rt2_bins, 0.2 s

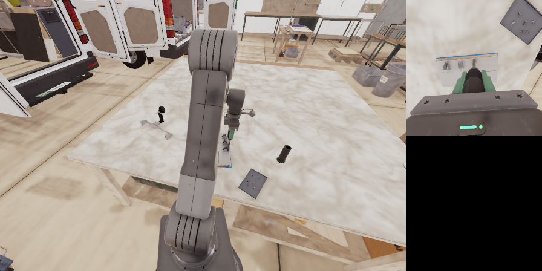R 512 -243 163, 0 0 -100, -98 18 0, 32. Base. Camera -86 -12 736, 73 -10 -68, -13 -99 0

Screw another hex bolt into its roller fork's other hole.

0 128 128 130 128 128 128 202 128 128 128
